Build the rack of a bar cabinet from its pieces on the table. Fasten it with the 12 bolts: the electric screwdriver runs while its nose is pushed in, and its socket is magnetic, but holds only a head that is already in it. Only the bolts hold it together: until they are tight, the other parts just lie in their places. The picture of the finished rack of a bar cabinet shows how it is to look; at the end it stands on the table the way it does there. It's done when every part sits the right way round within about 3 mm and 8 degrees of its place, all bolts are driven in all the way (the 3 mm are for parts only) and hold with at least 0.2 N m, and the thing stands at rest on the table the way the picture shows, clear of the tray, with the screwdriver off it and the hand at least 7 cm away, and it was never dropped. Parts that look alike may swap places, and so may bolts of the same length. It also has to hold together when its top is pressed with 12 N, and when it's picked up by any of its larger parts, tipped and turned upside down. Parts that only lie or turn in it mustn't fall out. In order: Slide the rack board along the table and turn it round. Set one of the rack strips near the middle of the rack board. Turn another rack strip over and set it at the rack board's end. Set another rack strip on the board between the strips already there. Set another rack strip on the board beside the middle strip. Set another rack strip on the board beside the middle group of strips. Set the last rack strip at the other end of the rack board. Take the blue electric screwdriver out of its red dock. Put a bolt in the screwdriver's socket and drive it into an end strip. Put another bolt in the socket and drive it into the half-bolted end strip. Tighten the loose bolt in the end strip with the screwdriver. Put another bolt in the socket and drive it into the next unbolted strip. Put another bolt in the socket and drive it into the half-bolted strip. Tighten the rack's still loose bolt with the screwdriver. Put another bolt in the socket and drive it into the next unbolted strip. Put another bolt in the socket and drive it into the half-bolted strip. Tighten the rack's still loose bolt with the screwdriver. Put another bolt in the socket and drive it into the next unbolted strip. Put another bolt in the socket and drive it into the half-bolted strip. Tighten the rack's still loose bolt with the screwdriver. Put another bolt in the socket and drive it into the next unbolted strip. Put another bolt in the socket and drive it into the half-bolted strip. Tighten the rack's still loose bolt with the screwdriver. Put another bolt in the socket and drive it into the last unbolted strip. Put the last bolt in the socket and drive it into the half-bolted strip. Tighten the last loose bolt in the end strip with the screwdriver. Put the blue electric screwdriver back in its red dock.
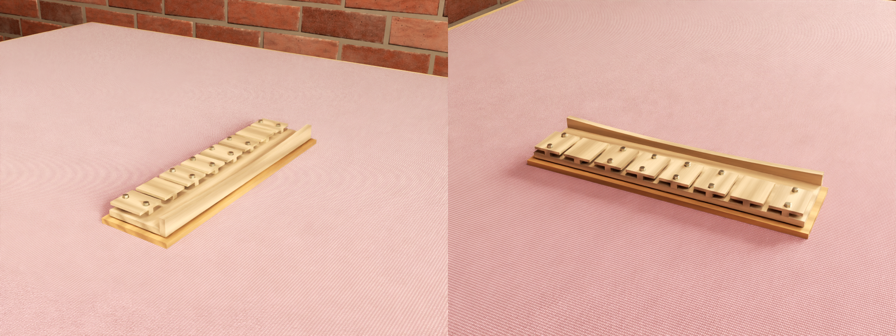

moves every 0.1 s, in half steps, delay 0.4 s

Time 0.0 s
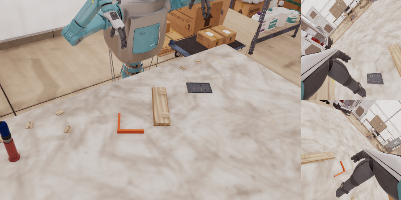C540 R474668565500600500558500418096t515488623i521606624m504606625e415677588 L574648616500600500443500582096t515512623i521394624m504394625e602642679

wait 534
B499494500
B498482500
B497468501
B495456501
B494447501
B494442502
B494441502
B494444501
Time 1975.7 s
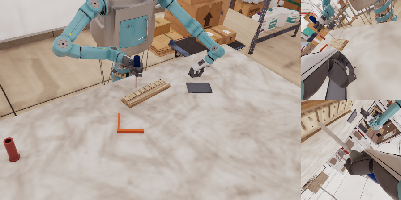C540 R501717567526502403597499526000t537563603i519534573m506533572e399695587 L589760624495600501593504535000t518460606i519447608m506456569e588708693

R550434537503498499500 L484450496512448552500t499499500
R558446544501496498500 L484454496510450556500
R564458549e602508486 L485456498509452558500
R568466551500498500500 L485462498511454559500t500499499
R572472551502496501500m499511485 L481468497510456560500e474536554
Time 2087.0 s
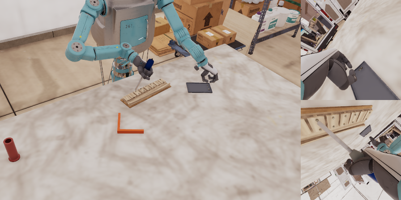C540 R513723569526503403590536525000t536563603i520535571m505534571e417696581 L606753603499600500400499501000t518464606i518442608m506456574e567715675

R468496491507500474500
R476498494505500478500
R484498496503500486500
R489498496502500492500
hold
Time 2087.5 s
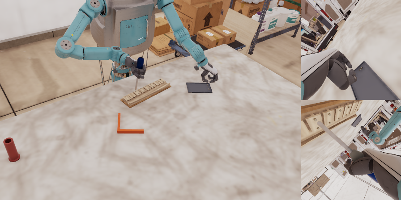C540 R503721566526503404596508527000t536563603i520535571m505534571e403695586 L606753603499600500400499501000t518464606i518442608m506456574e567715675

R498500499
Ri502511484
hold
hold
hold
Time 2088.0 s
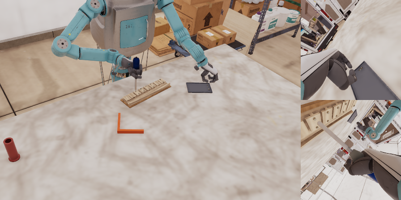C540 R500720565527502404596498527000t536563603i520535571m505534571e398695588 L606753603499600500400499501000t518464606i518442608m506456574e568716675

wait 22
Ri501511484
hold
hold
hold
Ri502511484
Rm501510487
hold
hold
hold
hold
hold
Ri502511484
hold
hold
Rm500510486
hold
hold
hold
hold
hold
hold
hold
hold
Ri503511484
Rm500510487
hold
hold
hold
hold
Ri502511484
hold
Rm499510486
hold
hold
hold
hold
hold
Rm500510487
hold
hold
hold
hold
hold
hold
hold
Rm501510487
hold
hold
hold
hold
Ri501512484
Rm500510487
hold
hold
hold
hold
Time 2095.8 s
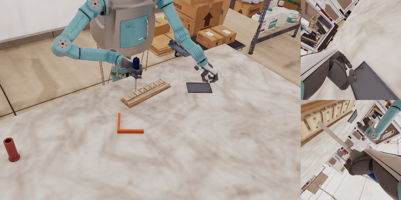C540 R500720565527502404596498527000t536563603i520535571m506534571e398695588 L606753603499600500400499501000t518464606i518442608m506456574e568716675

Ri502511485
hold
hold
hold
Ri502511484
hold
Rm500510487
hold
hold
hold
hold
Ri503511484
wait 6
Ri502511484
hold
Rm499510486
hold
hold
hold
hold
L501506498
Rm500510487 L504516497500498500500
L506526494
L507532492500496500500
L507532492
L506530494498496499500
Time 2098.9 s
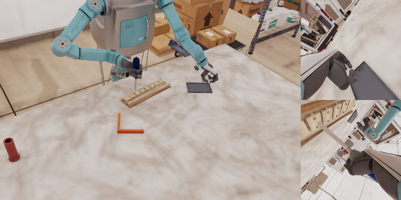C540 R500720566527502404596498527000t536563603i520535571m505534571e398695588 L606754603499600500400499501000t518464606i518442608m506456574e567716675

L503524495
Rm501510487 L501516498
L500510500
L497508501
L493508501
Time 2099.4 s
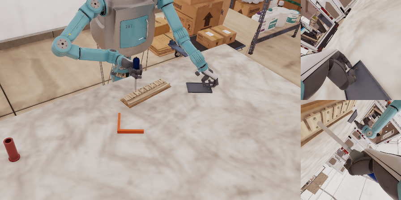C540 R500720565527502404596498527000t536563603i520535571m505534571e398695588 L608762601499600500400499498000t518464606i518442608m506456574e566715672

L491506500502500501500
Ri501511484 L488508500
L487504502
Rm500510486 L487504502i499499501
L489504503i499499501
